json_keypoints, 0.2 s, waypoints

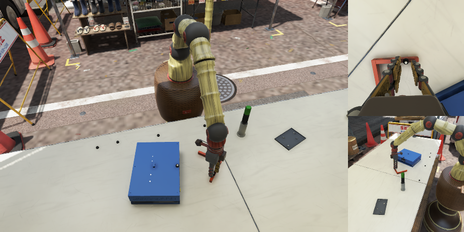R 723 -10 48, 3 2 -100, 73 -69 1, 26. Base. Camera 1221 -277 961, -70 13 -70, 22 98 -4
{"arm": {"points": [718.7, -12.6, 167.5, 705.8, 5.8, 47.4, 739.3, -25.9, 47.8]}, "base": [0.0, 0.0, 0.000]}

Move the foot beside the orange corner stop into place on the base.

{"arm": {"points": [719.4, -12.5, 167.8, 705.7, 5.8, 47.8, 739.1, -26.0, 48.0]}, "base": [0.0, 0.3, 0.000]}
